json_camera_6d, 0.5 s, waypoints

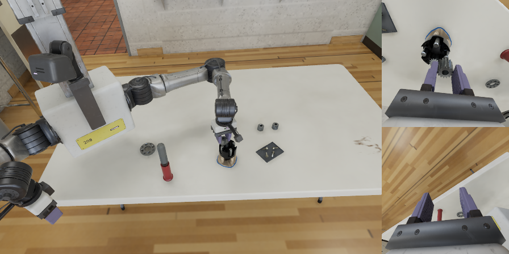R -425 253 690, 6 70 71, -88 -30 37, 56. L 141 47 1013, 6 69 72, -95 26 -16, 32. Base. Camera 940, -6 -69 -72
{"right": {"position": [-0.425, 0.253, 0.690], "rotation": [-0.477, 0.649, -0.593, -0.877, -0.304, 0.372], "gripper": 0.056}, "left": {"position": [0.141, 0.047, 1.013], "rotation": [0.295, 0.677, -0.674, -0.953, 0.255, -0.161], "gripper": 0.032}, "base": [0.000, 0.000, 0.000]}

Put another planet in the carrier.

{"right": {"position": [-0.425, 0.253, 0.690], "rotation": [-0.477, 0.649, -0.593, -0.877, -0.304, 0.373], "gripper": 0.056}, "left": {"position": [0.141, 0.072, 1.038], "rotation": [0.295, 0.677, -0.674, -0.953, 0.256, -0.161], "gripper": 0.021}, "base": [0.000, 0.000, 0.000]}
